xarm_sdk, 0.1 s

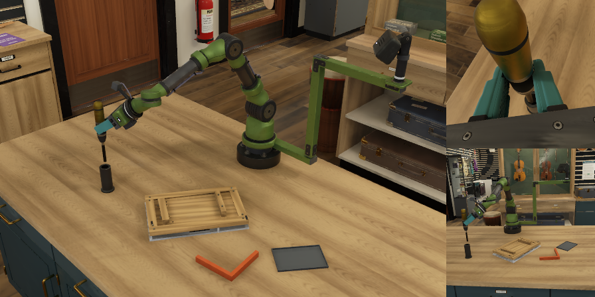R 536 -214 254, 41 -71 -57, -87 -50 0, 31. Camera 1329 1145 1051, -61 -61 -50, -71 70 0
arm.set_servo_cartesian([535.7, -214.2, 253.8, 179.9, -55.4, -60.0])
arm.set_gripper_position(282)

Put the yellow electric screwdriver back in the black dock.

arm.set_servo_cartesian([534.3, -221.6, 247.9, 179.9, -55.6, -60.1])
arm.set_gripper_position(3)
